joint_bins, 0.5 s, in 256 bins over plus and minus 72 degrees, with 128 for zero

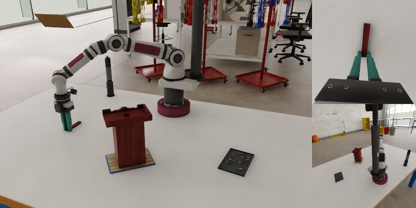R joints 45 66 58 -18 66 -61, 377 -381 13, 0 0 -100, 4 100 0, 15. Camera 1274 463 649, -83 -37 -41, -40 92 -2

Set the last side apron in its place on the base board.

128 123 129 126 133 126 0
